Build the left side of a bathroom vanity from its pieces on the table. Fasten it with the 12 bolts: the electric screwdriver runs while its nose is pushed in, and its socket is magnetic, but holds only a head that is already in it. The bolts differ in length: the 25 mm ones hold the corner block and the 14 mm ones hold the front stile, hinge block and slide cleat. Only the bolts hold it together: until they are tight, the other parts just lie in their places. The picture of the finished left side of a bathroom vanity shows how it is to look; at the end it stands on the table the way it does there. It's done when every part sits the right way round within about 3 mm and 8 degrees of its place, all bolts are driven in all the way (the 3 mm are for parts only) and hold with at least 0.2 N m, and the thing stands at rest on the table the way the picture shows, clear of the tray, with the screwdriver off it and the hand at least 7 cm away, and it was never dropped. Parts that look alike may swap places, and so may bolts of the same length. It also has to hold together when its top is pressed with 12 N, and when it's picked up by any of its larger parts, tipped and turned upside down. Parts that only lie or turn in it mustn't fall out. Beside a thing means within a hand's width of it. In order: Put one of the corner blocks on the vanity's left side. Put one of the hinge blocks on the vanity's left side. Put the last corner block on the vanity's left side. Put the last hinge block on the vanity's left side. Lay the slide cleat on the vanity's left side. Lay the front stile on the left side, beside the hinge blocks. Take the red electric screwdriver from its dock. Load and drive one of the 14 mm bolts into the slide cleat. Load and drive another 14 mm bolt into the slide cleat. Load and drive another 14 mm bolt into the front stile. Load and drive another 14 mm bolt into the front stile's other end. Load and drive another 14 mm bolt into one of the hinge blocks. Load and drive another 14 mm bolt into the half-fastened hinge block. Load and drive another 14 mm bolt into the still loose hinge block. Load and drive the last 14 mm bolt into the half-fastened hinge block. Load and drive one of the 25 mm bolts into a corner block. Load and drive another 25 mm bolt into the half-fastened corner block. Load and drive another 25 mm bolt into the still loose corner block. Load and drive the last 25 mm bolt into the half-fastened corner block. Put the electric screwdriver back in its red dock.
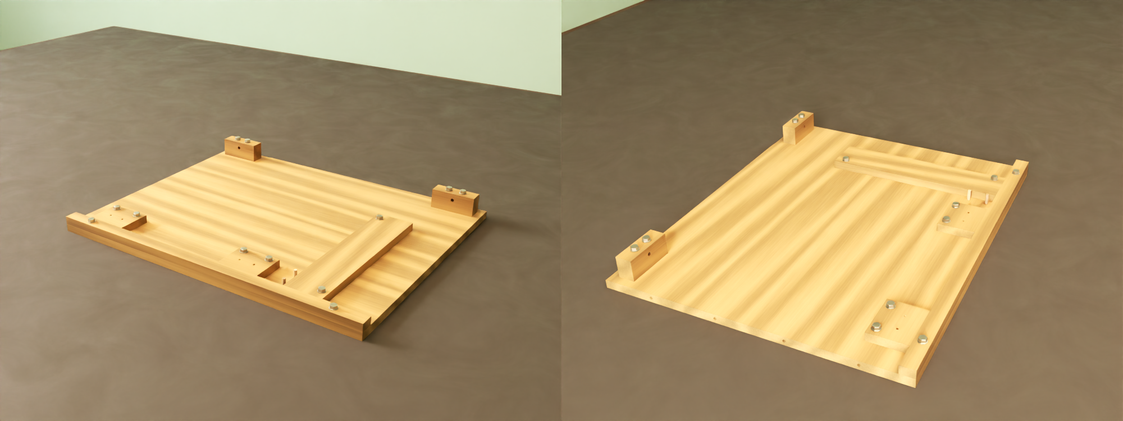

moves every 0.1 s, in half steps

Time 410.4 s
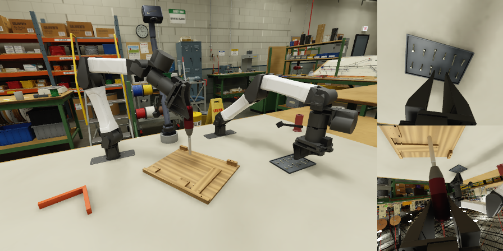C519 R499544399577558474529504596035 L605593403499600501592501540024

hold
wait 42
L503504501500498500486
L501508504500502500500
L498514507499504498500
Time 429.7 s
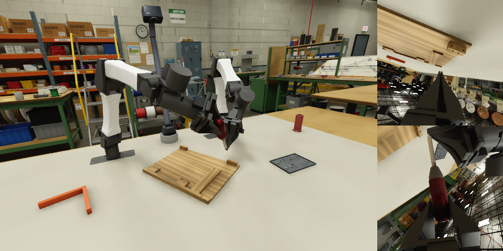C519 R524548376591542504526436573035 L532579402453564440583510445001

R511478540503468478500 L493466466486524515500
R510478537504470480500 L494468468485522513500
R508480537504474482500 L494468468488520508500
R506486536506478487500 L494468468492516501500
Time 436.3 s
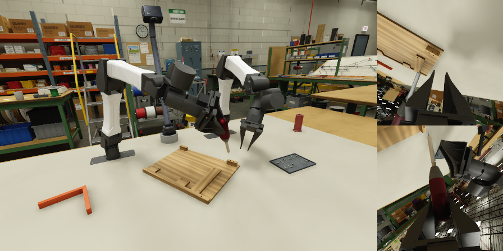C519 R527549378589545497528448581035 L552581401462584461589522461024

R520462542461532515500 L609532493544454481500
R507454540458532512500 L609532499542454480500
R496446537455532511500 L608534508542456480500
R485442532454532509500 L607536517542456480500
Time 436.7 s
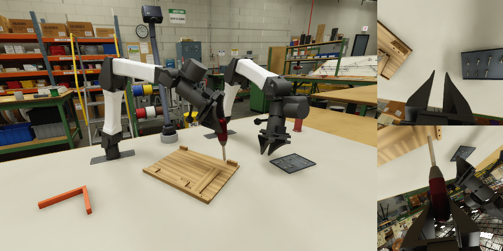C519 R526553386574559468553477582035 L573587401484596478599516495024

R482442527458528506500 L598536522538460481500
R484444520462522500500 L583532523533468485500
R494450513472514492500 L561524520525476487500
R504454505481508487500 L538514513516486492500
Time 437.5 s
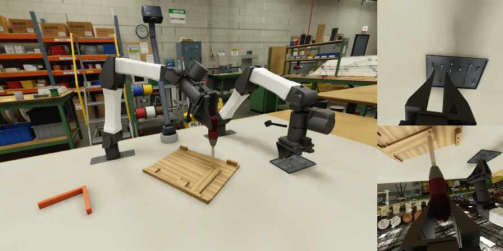C519 R520553392559558444566505575035 L591593405498600500598502522024

hold
hold
hold
hold
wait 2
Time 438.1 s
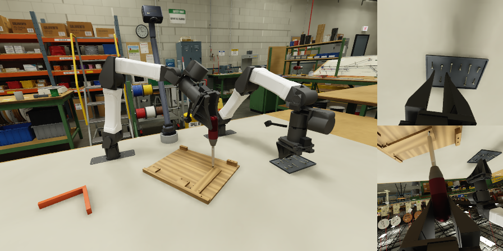C519 R520553392559558444566505575035 L591593405498600500598502522024

hold
hold
hold
hold
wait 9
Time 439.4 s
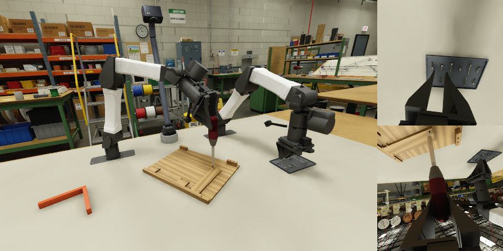C519 R520553392559558444566505575035 L591593405498600500598502522024

hold
hold
hold
hold
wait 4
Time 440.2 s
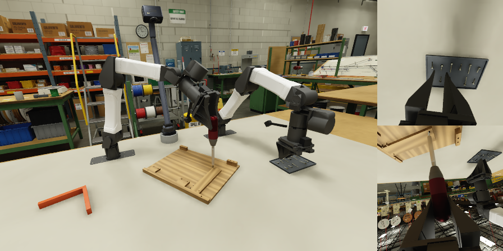C519 R520553392559558444566505575035 L591593405498600500598502522024

hold
hold
hold
hold
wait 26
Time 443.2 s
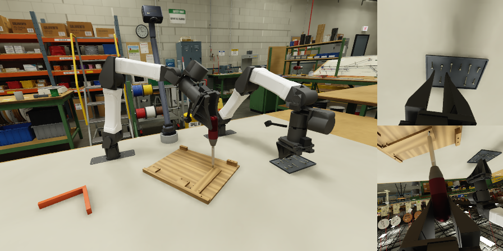C519 R520553392559558444566505575035 L591593405498600500598502522024

hold
hold
hold
hold
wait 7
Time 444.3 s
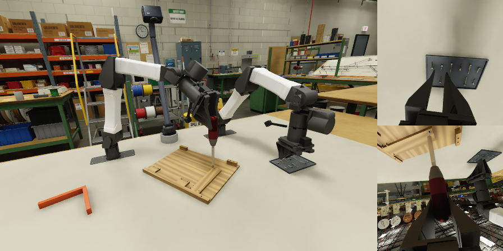C519 R520553392559558444566505575035 L591593405498600500598502522024

hold
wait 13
R517450494 L503508503502496499486
R518452496 L504520505502492499500
R517454494 L502526506502488499500
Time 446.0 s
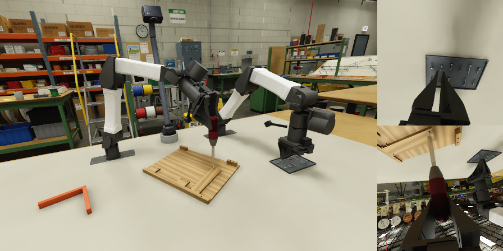C519 R520554392560558444566505575035 L591593405499600500597501523011

R517454494 L502528506
R517454494 L503522503
hold
R516454492 L501508502
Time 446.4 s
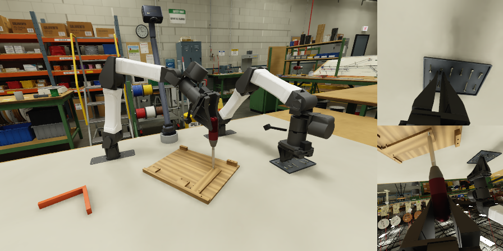C519 R520554393560558444566505575035 L591597406499600500596501527010

R518454492
R518456492
R516458492
R516460492
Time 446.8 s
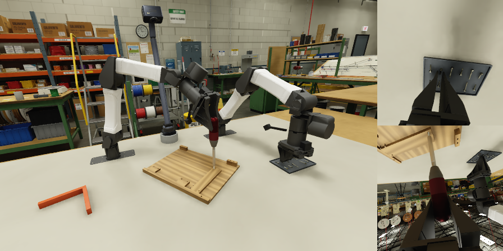C519 R520555392560557444566505575035 L591597405499600500596501527010

R518460490
hold
R518454490
R518456490
hold
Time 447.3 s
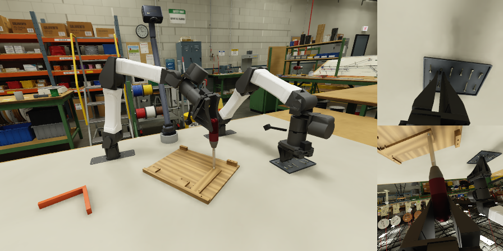C519 R520556392560557444566505575035 L591597405499600500596501527010

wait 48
R518460490 L504508501
R518464490494502483500 L506510498
R516466491495502485500 L505512496
R514466491 L506510498
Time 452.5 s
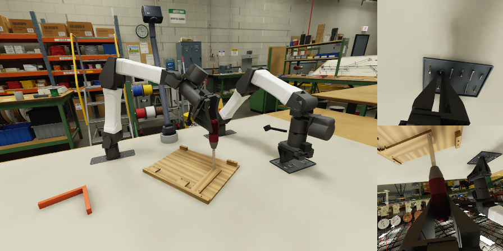C519 R520557392560557444566505575035 L591599405498600501596501527010

R512472492496502489500 L504508499
R508480491497502492500 L502510499
R503492497499500496500 L504510501
R497504499500500500500 L504510501500498500490
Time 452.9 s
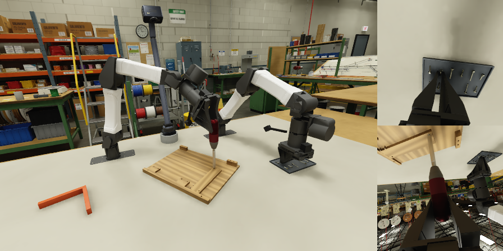C519 R520557392560557444566505575035 L591599405498600501596501527011

R490520501502500506500
R482538504504500513500 L504510501
R473556507507498521500
R464576512510498528500
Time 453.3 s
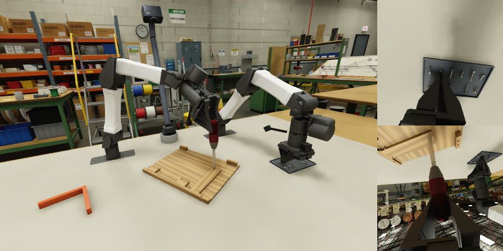C519 R520557392560558444566505575035 L591599405498600501596502527001

R453594518512498536500
R443608519515498544500
R439614518515498546500
R438616523515496546500
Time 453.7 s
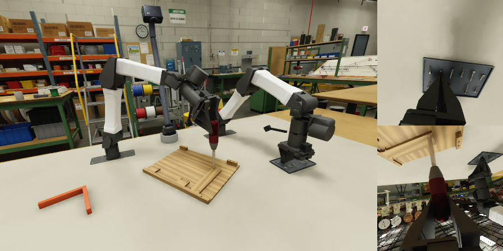C519 R520558392559558444566505575035 L591599405498600501596502527001

hold
hold
R438616523516496547500
hold
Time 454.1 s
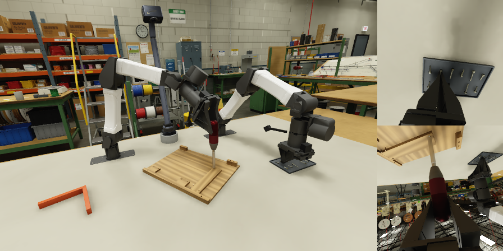C519 R520558392559558444566505575035 L591599405498600501596502527001

R437616525
hold
R436618522
hold
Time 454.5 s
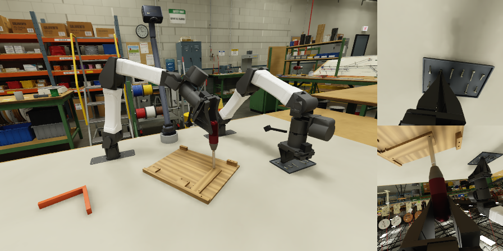C519 R520559392559558444566505575035 L591599405498600501596502527001

hold
R436618523
R436618523516496549500
R435618526
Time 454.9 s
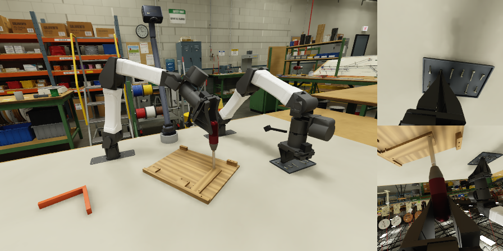C519 R520559392559558444566505575035 L591599405498600501596502527001

R435620526
R432622523
hold
R432624525519496551500
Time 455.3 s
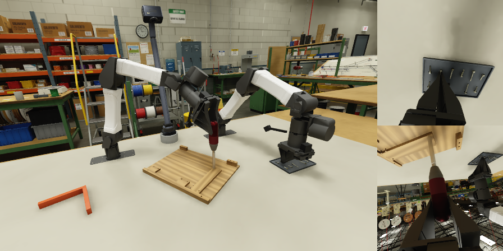C519 R520559392559558444566505575035 L591599405498600501596502527001

R430624525
R431624527
R429626528
R427626527518496553500
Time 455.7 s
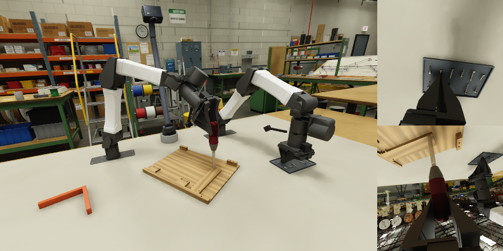C519 R520559392559558444566505575035 L591599405498600501596502527001

R427628529
R426628525
R425630527
R426632531518494555500
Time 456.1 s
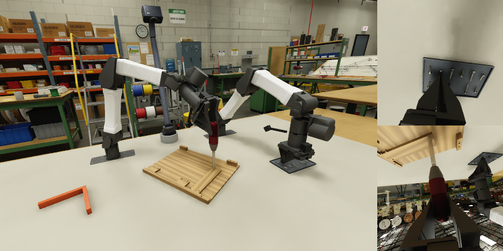C519 R520559392560558444566505575035 L591599405498600501596502527001

R423634528
R423634528519496557500
R423636528
R421638529
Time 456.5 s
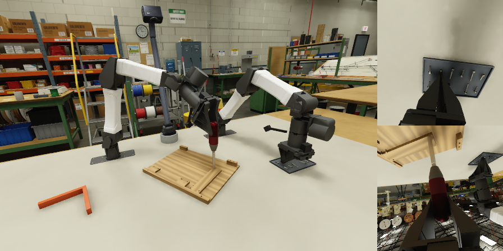C519 R520560392559558444566505575035 L591599405498600501596502527001

hold
R420642531520494559500
R418644532520494561500
R417644534
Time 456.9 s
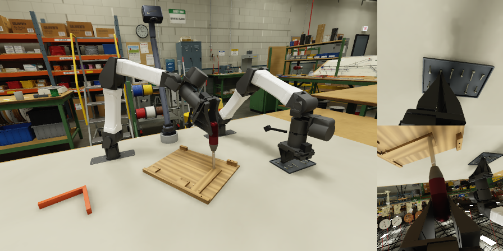C519 R520560392559558444566505575035 L591599405498600501596502527001

R417644534520494561500
R415646530
R415646530
hold
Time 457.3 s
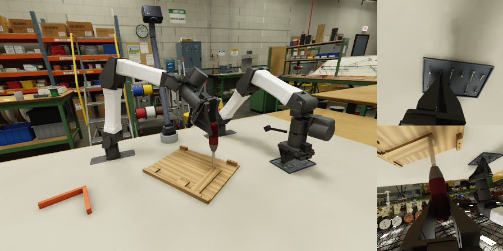C519 R520560392559558444566505575035 L591599405498600501596502527001

R413646531
hold
hold
hold
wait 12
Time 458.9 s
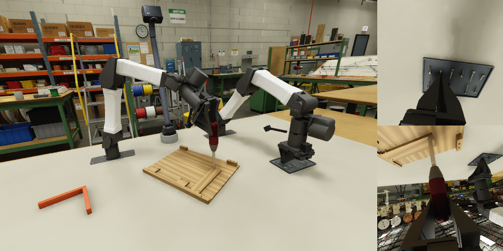C519 R520560392559558445565505576035 L591599405498600501596502527001

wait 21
R423632528521496556500
R453592516516498541500
R480554509511498526500
R491536503506498519500
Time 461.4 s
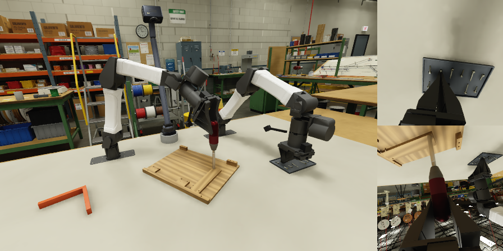C519 R520558392559558444566505575035 L591599405498600501596502527001

R500516500504498507500
R503498495504500499500
R505484490504500492500
R503480484507500489500
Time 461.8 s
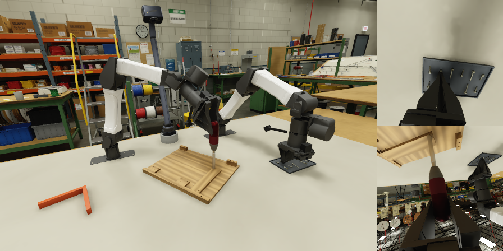C519 R520558391560559446566503575035 L591599405498600501596502527001

R499478477512500485500
R496480470518502484500
R492482465523502480500
R493482460527502478500
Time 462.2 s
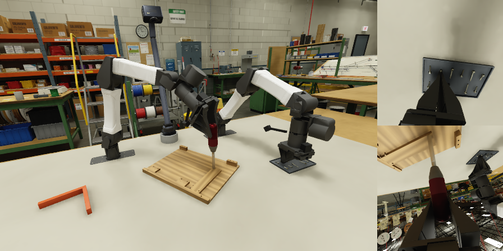C519 R519558387563562453565492575035 L591599405498600501596502527001

R492484456528502476500
R494492456530502477500
R494498456530502477500
R496498455530500477500
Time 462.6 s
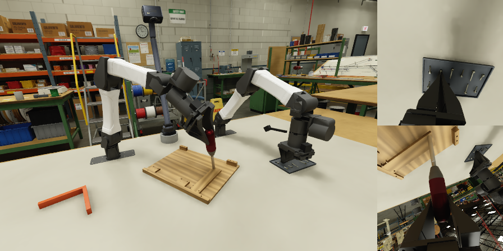C519 R515561379569565467564468570035 L591599405498600501596502527001

R496496457528500476500
R498492463524500477500
R502486468520498477500
R508478472515498476500
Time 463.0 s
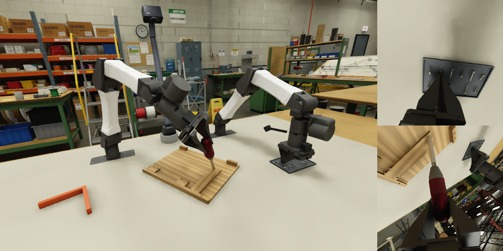C519 R513565373574564479560451562035 L591599405498600501596502527001

R511470477513498475500
R515462480509498476500
R518456484508496474500
R521456487506496475500
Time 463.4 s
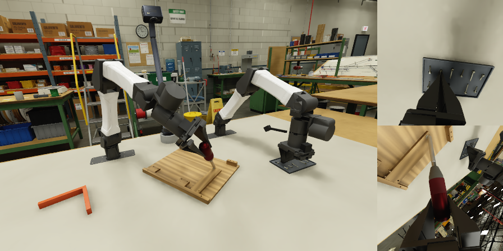C519 R512566370578561485557441557035 L591599405498600501596502527001

R521456487505496477500
hold
hold
hold
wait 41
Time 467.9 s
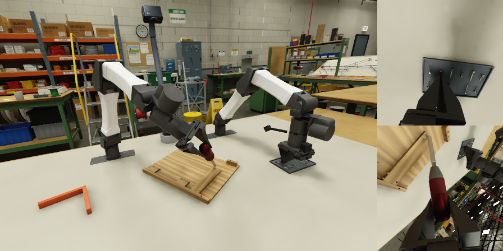C519 R512566370579560488556438555035 L591599405498600501596502527001

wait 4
R520450496492496484500 L502504499
R520436502490496482500 L499488498
R515422508485492480500 L493474498498496501500
R513408521475488475500 L477464495496492506500
R511394539464482468500 L452464495496484514500
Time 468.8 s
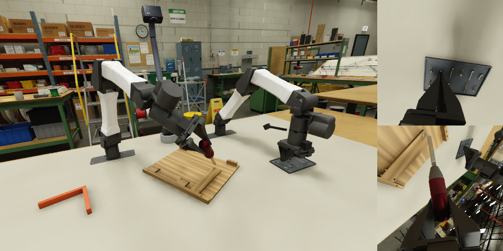C519 R512562371581557487553440560035 L589596405496600501595504529001

R504384556454478463500 L425468496497474522500
R498380564444474460500 L404474498499466530500
R491382568439474455500 L387476502503460535500
R483388569438476453500 L382476506507456540500
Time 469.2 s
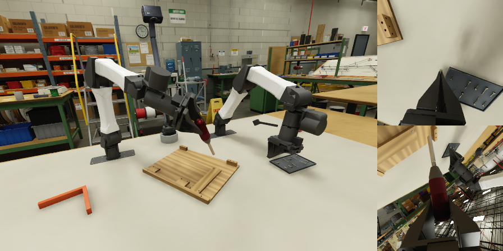C519 R510549383591539486533454583035 L573591405478598498585520548001

R475392570438478453500 L382470508511456540500
R466392575435480452500 L386464511516456541500
R458392575437482449500 L387462510520456540500
R453396575437484449500 L391458513522456541500
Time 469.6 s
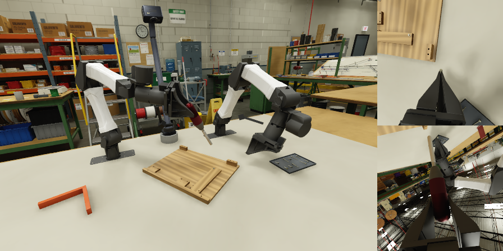C519 R503540395598518488516477596035 L553586406457590497564533570001

R449402570439486449500 L397454513526458540500
R454412564443488449500 L403450511528460541500
R462426551455492454500 L410450509532462540500
R476436535466496463500 L419450510534464537500
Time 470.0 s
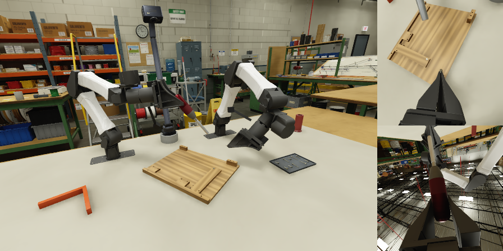C519 R494533409600493496504508600035 L532577408433574497529530591001

R490444520476498472500 L428450511535468535500
R499444509484500476500 L441454511531472530500
L454460507525480523500
R498438501 L466468505516488516500
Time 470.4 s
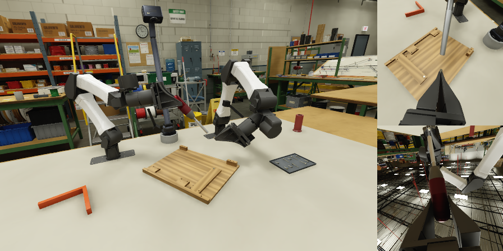C519 R493534411599490498503513599035 L521569410420560497507514599001

L480478503507494508500
L488488502
hold
L496496501
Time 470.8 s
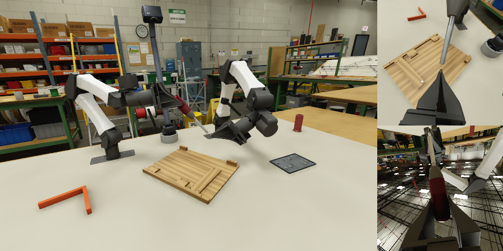C519 R493534411599490498503513599035 L518567410418558497504511599001

hold
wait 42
L496494499
L492492496
L490490495
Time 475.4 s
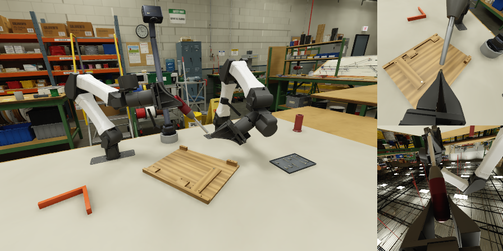C519 R493534411599490498503513599035 L518566410418557497504511599001

L490486495
L491484497
L493486498
R497440499 L493488498
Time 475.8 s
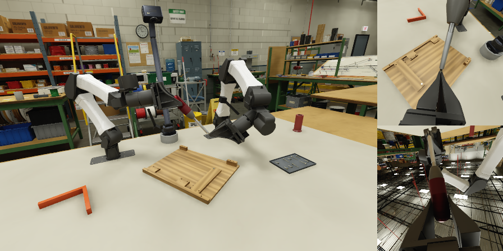C519 R493534411599490498503513599035 L516565410418558497504511599001

R498448501490500482500 L493484498499498504500
R499452503491500484500 L491484499
L489484499498500507500
R500450500492500482500 L488488502499500511500
